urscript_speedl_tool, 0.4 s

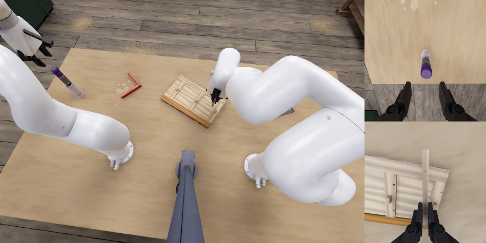R 167 691 442, 0 100 0, 91 0 -42, 9. L -594 510 532, 0 100 0, -12 0 -99, 50. Camera 785, 0 91 41, 100 0 0

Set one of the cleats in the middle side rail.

speedl(in_tool([-0.087, -0.139, -0.003, 0.00, 0.01, 0.37]), a=5) # right
rq_move(255) # right
speedl(in_tool([0.000, 0.000, 0.000, 0.00, 0.00, 0.00]), a=5) # left
rq_move(112) # left
